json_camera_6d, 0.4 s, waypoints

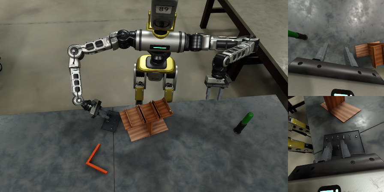R -233 122 1268, 80 46 40, -14 78 -61, 26. L 370 10 1050, -4 89 45, -100 -5 0, 50. Base. Camera 1880, 3 -62 -78
{"right": {"position": [-0.233, 0.122, 1.268], "rotation": [0.590, -0.431, -0.683, -0.139, 0.779, -0.612], "gripper": 0.026}, "left": {"position": [0.370, 0.010, 1.050], "rotation": [-0.025, 0.446, -0.894, -0.999, -0.050, 0.003], "gripper": 0.050}, "base": [0.000, 0.000, 0.000]}

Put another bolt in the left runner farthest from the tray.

{"right": {"position": [-0.236, 0.126, 1.272], "rotation": [0.593, -0.439, -0.675, -0.130, 0.775, -0.619], "gripper": 0.026}, "left": {"position": [0.370, 0.010, 1.050], "rotation": [-0.025, 0.446, -0.895, -0.999, -0.049, 0.003], "gripper": 0.050}, "base": [0.000, 0.000, 0.000]}
